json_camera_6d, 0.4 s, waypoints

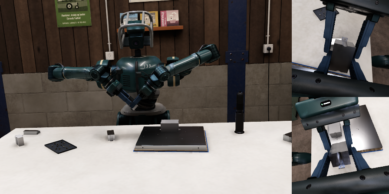R -81 18 1484, 74 67 9, -8 22 -97, 52. L -64 37 1487, -67 71 21, 8 -21 97, 40. Base. Camera 1279, -5 -98 -21
{"right": {"position": [-0.081, 0.018, 1.484], "rotation": [0.671, -0.711, -0.213, -0.080, 0.216, -0.973], "gripper": 0.052}, "left": {"position": [-0.064, 0.037, 1.487], "rotation": [-0.737, -0.671, -0.081, 0.084, -0.210, 0.974], "gripper": 0.040}, "base": [0.000, 0.000, 0.000]}

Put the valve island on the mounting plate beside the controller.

{"right": {"position": [-0.095, 0.007, 1.482], "rotation": [0.670, -0.711, -0.213, -0.080, 0.216, -0.973], "gripper": 0.052}, "left": {"position": [-0.063, 0.035, 1.487], "rotation": [-0.742, -0.665, -0.088, 0.077, -0.215, 0.974], "gripper": 0.027}, "base": [0.000, 0.000, 0.000]}
